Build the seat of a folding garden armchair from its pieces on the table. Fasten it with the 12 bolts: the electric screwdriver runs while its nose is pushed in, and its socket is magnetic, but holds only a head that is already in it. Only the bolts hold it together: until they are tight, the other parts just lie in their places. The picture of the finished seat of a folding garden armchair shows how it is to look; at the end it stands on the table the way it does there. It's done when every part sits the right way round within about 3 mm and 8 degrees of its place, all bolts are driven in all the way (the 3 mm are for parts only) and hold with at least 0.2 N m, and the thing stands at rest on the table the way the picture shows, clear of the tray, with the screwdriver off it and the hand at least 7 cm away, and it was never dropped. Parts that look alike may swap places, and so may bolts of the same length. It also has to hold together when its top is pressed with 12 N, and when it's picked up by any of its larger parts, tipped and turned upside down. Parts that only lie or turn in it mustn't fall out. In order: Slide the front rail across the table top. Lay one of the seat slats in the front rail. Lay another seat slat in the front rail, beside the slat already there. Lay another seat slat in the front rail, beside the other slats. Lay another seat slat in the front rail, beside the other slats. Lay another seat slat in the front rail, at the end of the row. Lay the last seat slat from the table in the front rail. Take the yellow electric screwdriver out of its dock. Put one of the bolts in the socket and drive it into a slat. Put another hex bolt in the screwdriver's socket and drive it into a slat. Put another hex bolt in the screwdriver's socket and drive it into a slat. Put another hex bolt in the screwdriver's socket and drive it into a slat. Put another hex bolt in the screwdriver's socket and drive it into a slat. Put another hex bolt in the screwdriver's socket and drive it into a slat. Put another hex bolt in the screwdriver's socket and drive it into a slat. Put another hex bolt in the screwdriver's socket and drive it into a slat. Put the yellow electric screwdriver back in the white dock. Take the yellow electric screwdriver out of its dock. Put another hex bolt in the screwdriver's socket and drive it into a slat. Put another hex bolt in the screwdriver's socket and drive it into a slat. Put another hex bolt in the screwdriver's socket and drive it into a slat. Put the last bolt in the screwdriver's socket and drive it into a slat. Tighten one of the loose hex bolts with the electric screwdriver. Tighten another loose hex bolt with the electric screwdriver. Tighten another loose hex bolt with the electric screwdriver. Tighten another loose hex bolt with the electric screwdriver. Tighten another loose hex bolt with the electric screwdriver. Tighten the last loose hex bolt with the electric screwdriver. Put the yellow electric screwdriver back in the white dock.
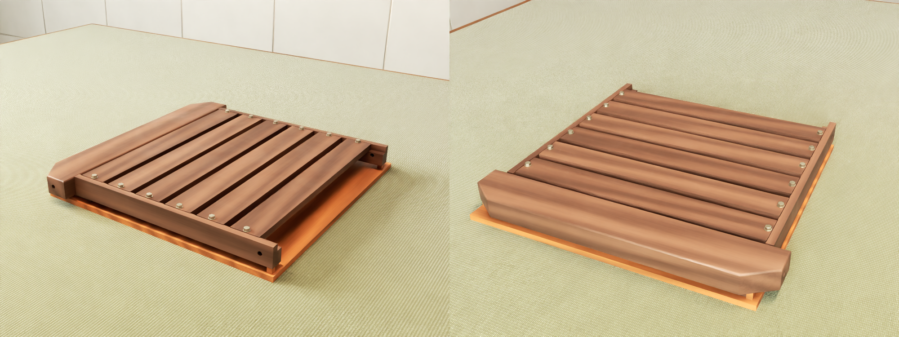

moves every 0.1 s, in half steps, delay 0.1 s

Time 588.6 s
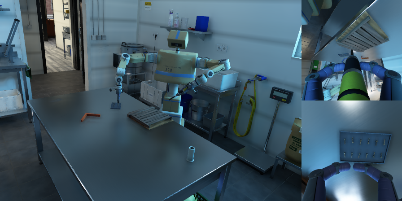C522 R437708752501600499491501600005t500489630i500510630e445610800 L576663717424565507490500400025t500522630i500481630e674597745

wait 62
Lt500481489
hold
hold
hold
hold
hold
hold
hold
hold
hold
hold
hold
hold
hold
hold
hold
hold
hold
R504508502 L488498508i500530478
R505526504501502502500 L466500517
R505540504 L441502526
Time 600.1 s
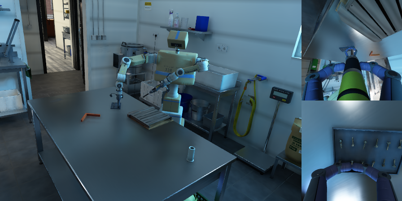C522 R438722752500600500492500600000t500493630i500507630e448619796 L518669741425565508490500401025t500522630i500481630e624603741

Rt500502498i500495497
Ri500496497
Rt500503498i500495497
hold
hold
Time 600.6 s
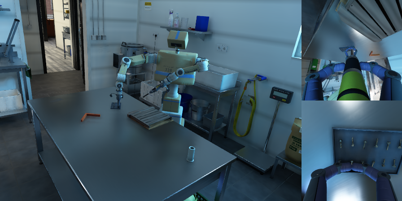C522 R438722752500600500492500600000t500493630i500507630e448619796 L518669741425565508490500401025t500522630i500481630e624603741

hold
Re503516501
R502496503
R502492506
R502486503
R502478503
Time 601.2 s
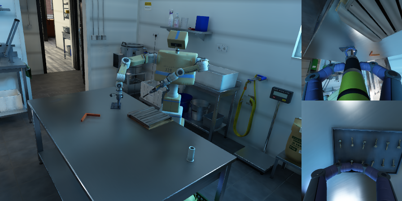C522 R438721753500600500492500600000t500493630i500507630e447620797 L518669741425565508490500401025t500522630i500481630e624603741

R501474502
R503474501
R504480502 L504496502499500498500
hold
hold
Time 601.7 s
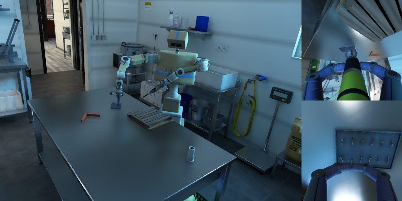C522 R437716753500600500492500600000t500493630i500507630e446617799 L518669741425566507490500401025t500522630i500481630e624603741

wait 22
Rt500502499
hold
hold
hold
hold
hold
hold
hold
hold
R506490501499512498500
R510482501500530496500
R515474502502544492500
